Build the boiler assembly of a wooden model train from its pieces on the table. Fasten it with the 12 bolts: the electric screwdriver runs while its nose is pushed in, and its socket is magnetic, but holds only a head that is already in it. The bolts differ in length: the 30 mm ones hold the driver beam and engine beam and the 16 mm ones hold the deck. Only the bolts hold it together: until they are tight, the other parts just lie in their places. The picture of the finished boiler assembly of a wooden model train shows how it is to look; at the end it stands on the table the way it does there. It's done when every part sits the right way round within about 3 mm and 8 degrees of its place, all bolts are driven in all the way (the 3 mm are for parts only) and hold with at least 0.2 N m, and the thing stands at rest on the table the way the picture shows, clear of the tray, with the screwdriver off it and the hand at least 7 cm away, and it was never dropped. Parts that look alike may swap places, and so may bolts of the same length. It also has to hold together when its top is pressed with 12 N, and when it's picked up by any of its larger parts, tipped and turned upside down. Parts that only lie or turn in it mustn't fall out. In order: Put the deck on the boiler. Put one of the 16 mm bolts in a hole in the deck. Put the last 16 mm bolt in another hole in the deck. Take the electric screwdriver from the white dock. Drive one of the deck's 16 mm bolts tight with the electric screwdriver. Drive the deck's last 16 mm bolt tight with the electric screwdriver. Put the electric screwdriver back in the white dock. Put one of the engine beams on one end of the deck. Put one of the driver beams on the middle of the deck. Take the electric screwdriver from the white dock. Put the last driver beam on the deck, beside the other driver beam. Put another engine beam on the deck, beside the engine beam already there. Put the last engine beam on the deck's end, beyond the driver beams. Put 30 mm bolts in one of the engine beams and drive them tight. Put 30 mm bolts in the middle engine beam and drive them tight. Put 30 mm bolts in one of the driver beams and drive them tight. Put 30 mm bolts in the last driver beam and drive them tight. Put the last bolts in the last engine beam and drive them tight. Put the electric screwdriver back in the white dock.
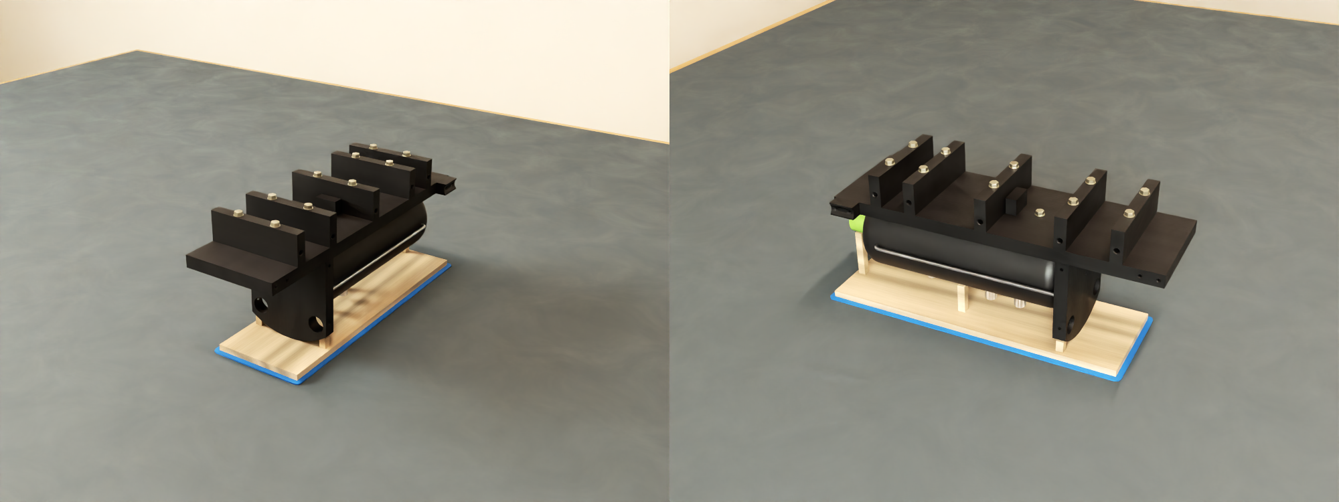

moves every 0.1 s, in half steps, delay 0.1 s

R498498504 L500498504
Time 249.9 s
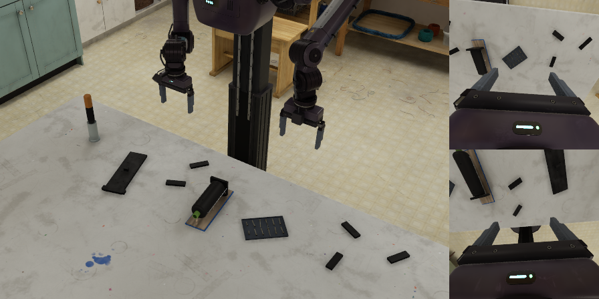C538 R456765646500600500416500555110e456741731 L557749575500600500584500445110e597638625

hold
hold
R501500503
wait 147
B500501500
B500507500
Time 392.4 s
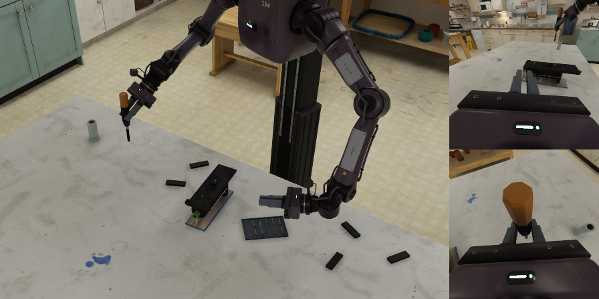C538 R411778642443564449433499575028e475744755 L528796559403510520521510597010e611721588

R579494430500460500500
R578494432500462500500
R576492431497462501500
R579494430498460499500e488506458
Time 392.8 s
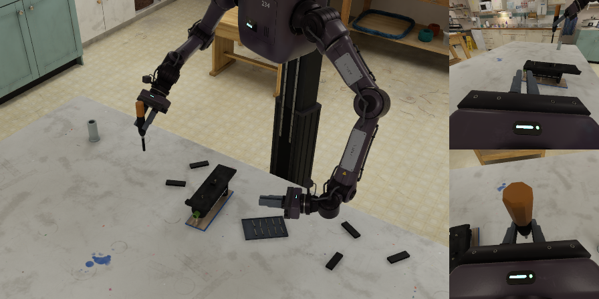C538 R428777626460564435414500552028e475746748 L528796559403510520521510597010e611721588

R578494432500460500500
R577492434500460500500
R579494434500460500500
R579492434498460499500
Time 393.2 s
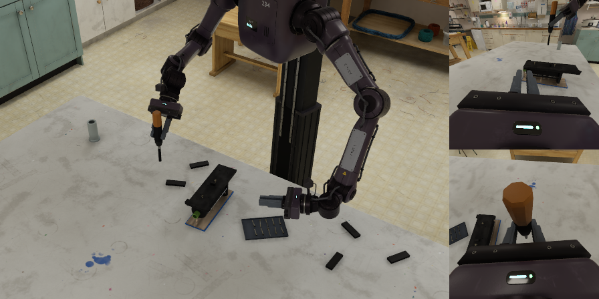C538 R445776610482564426403499524028e472747737 L528796559403510520521510597010e611721588

R579492434498460499500
R578494436500460500500
R578494438500460500500
R579492439500460500500
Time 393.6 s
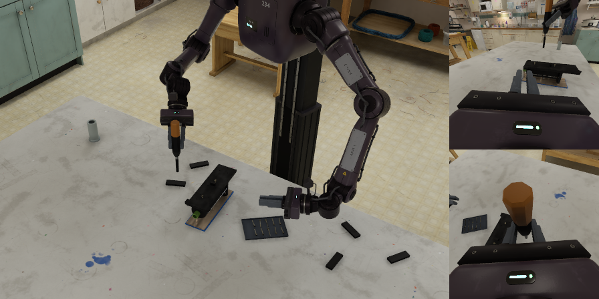C538 R463776595505564424400499493028e470747721 L528796559403510520521510597010e611721588

R577492440500462500500
R573496445498464499500
R555512459498472499500
R536528477500482500500
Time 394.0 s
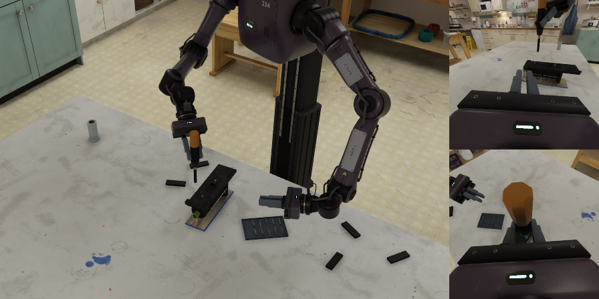C538 R479776581527564428406500465028e469743705 L528796559403510520521510597010e612720588

R517534490500492500500
R504530500
R498518504
hold
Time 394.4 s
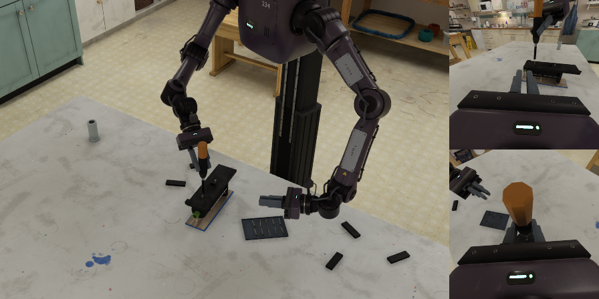C538 R483783579531564430409500460028e470743703 L528796559403510520521510597010e612720588

hold
hold
hold
R500496504
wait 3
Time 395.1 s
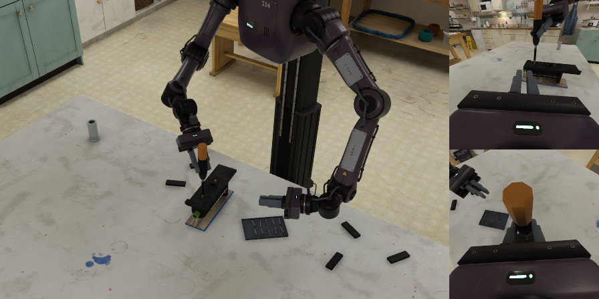C538 R483783579531564430408500460028e470743703 L528796559403510520521510597010e612720588

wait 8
R500498504
R500502504
R498506504
R498508504
R500504504
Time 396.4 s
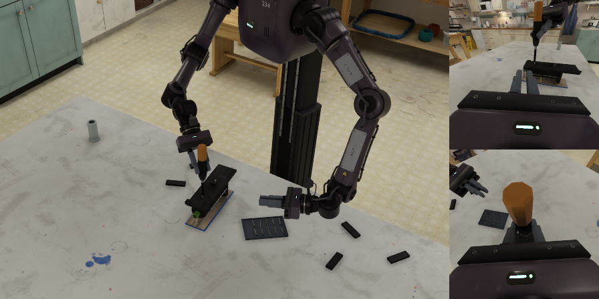C538 R482785579530564430408500460028e471743703 L528796559403510520521510597010e612720588

hold
hold
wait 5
R500498504
R500500504
